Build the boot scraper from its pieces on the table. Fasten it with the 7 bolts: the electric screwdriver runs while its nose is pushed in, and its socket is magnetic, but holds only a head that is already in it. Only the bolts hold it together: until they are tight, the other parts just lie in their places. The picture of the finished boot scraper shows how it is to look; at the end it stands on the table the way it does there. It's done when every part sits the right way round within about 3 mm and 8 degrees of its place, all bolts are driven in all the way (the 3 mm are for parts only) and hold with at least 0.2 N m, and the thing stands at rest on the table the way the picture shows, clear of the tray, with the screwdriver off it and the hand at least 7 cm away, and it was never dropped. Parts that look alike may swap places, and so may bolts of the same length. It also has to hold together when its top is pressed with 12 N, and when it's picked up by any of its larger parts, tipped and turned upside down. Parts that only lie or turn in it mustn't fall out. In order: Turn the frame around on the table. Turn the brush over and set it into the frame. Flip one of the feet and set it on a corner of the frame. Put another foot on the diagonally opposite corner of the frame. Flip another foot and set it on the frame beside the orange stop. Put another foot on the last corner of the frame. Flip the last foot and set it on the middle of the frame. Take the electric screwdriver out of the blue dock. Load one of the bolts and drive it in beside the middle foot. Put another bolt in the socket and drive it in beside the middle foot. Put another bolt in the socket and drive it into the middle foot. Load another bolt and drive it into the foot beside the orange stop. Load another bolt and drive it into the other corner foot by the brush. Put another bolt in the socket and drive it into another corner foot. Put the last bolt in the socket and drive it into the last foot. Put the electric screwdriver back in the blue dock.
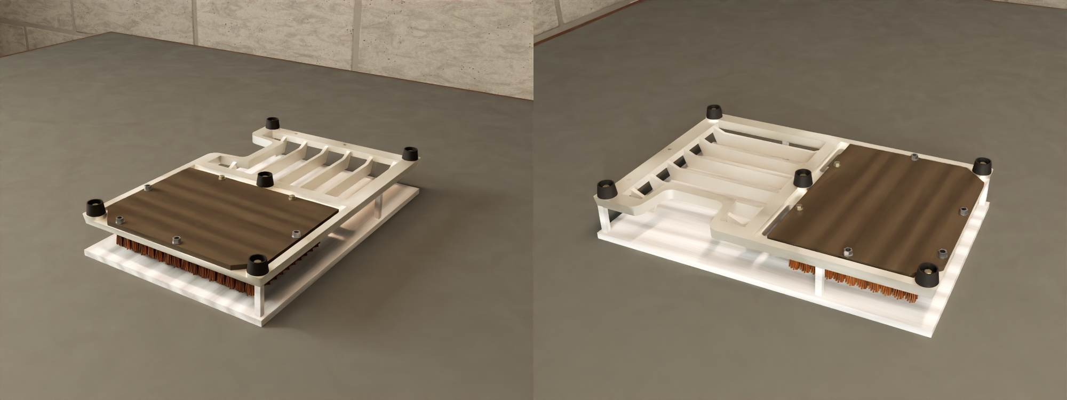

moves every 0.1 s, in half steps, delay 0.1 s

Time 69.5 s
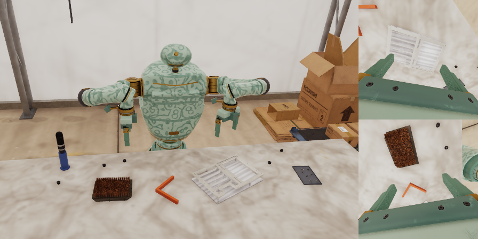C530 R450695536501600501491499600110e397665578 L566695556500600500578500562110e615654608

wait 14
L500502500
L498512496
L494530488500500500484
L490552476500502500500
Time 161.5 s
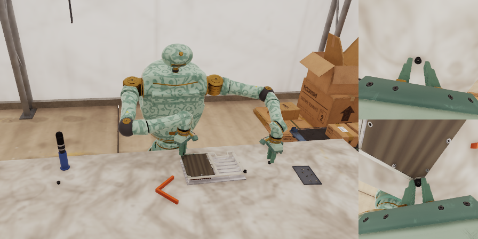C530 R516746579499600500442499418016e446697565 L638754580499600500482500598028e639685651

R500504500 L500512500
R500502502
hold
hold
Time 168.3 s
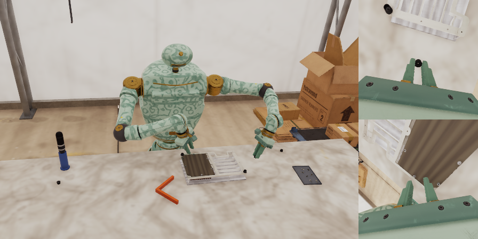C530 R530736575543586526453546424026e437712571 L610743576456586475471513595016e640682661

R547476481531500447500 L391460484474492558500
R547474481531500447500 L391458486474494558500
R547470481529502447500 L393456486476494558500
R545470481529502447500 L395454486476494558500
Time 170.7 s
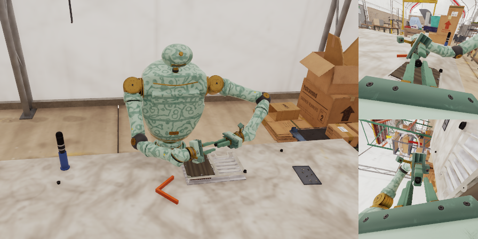C530 R556722567586501550520591464026e457734589 L559722569414500449449509586016e638695656

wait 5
R500498502
R503498505500500498500
R507498506
R511498508500500498500
R511498508
R507500506
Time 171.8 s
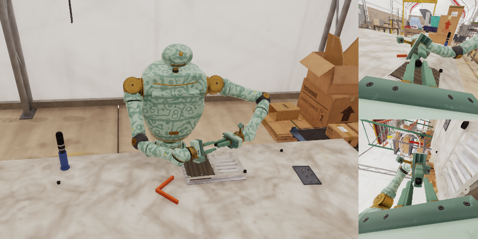C530 R558722568586500551521591464026e459734590 L559722569414500449449509586016e638695656

R504500503
R502498502
R502498502500500500474
hold
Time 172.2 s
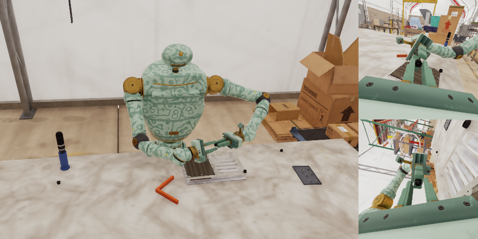C530 R559722569586499550521591464026e459734590 L559722569414500449449509586016e638695656

hold
hold
L500500500498500500515
L500500500500500500512
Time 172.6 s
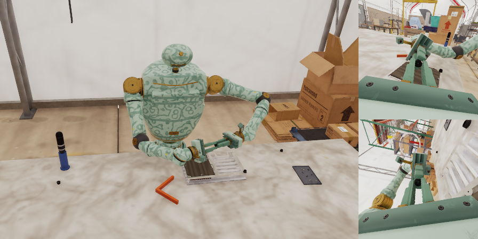C530 R559722569586500550521591464015e459734590 L559722569414500449449509586016e638695656

L498500502500500500500
L498498502
hold
hold
hold
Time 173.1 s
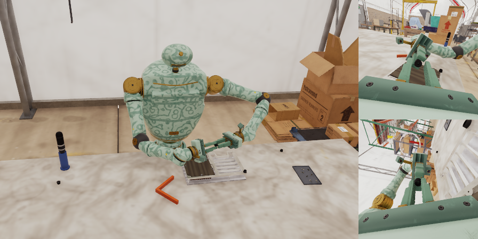C530 R559722569586499551522591464015e459734590 L559722569414500449449509586028e638695656

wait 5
E504500
E517500
E531500
E534500
hold
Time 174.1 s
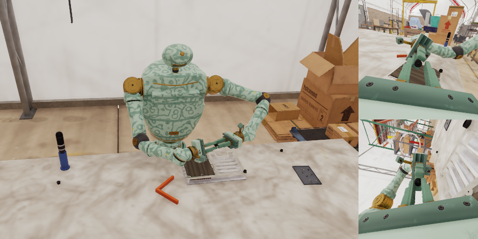C530 R559722569586499550522591464015e459734590 L559722569414500449449509586028e638695656

hold
hold
hold
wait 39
R496500499 L501498503
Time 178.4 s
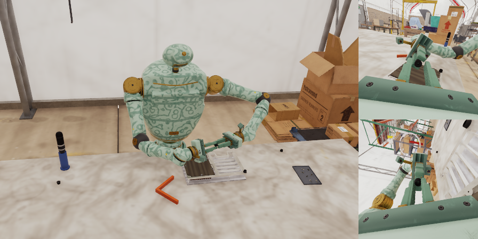C530 R559722569586499550522591464015e459734590 L559722569414500449449509586028e638695656

R494500498 L505498504
R489500494499500502500 L511500506
R484500490496500505500 L517502510503500499500
R479506482490500516500 L531504515506500494500
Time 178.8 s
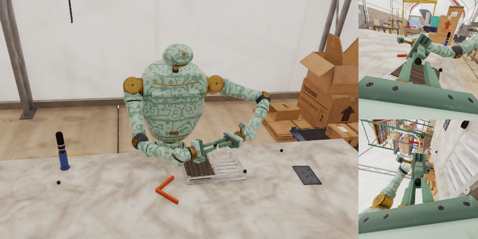C530 R557722567586502550520591463015e457734589 L562722570414501449449509586028e638694658

R473514475484500526500 L542510519512500489500
R468520470478498539500 L551514523516498485500
R465526462472500548500 L559516525521498482500
R462526459469500551500 L561518526522498480500
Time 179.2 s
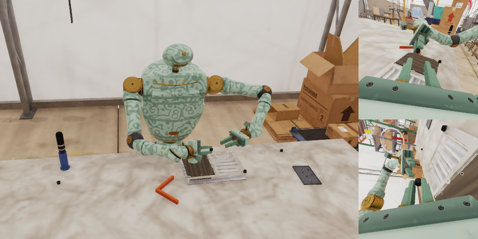C530 R550727560582532548496586449015e451725580 L573725575415516449449504586028e640684664

R460526458469500551500 L563518525523498478500
R460526458469500552500 L563518525524498479500
R458526457469500552500 L563518525524498481500
R456524457469500552500 L565518527522498480500
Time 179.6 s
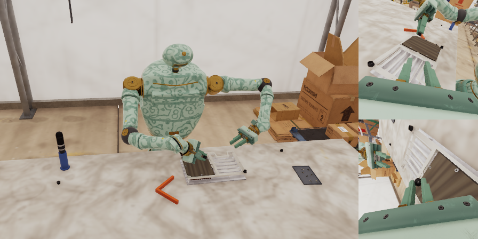C530 R541733551562570535466564431015e448710570 L587729580420537452447497585028e640676670

R453522458470500553500 L565518527523496478500
R454520456469500552500e522432480 L565518525523496478500
R456516457469500552500 L565518525523496478500
R459516460471500551500 L566518528521494478500
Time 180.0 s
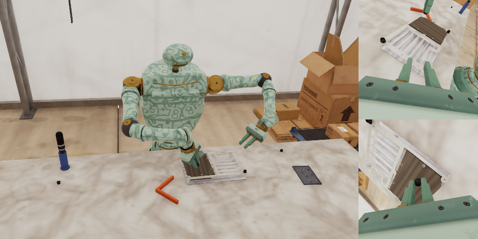C530 R531738541528595516447529420015e451695565 L601733586429557458444491582028e639670674

R462518463473500546500 L566518528521494478500
R470520470479500535500 L565516527521494478500
R480522480486500522500 L566516528521494478500e497488509
R490520492492498512500 L566516528521494478500
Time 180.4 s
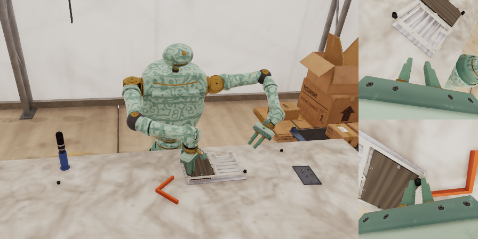C530 R525742534502600501442502418015e457688564 L616737592442574465438488578028e638666676

R496516499 L568516529521492478500
R500510500 L566516528521492478500
R500506500 L566514528519492477500
L566514528519492477500
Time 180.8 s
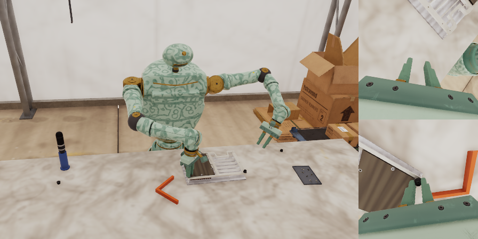C530 R524745534500600499443499418015e458689565 L631741598458587474432488572028e638663676

L566514528519492477500
R499498502 L567514526517492476500
L569514527518490474500
L568514529518490474500
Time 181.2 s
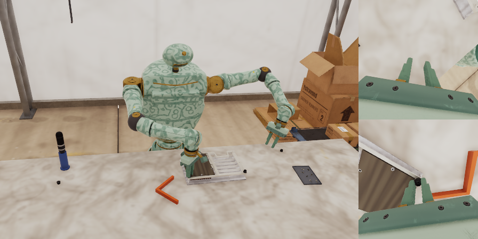C530 R524745534500600499443499418015e458689565 L646744603475596485425491565028e638662674

L568512529517492476500
L566512528517492476500
L561514526515490476500
L548516519511492481500
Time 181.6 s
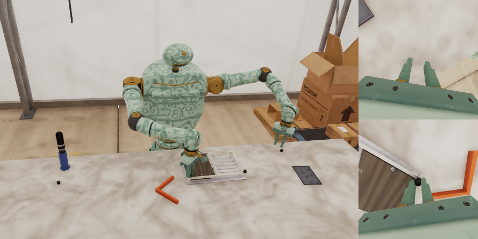C530 R524745534500600499443500418015e458689565 L660747609493600496419497559028e638662672

L535520515509496486500
L520522509
L509520503503500497500
L502512501
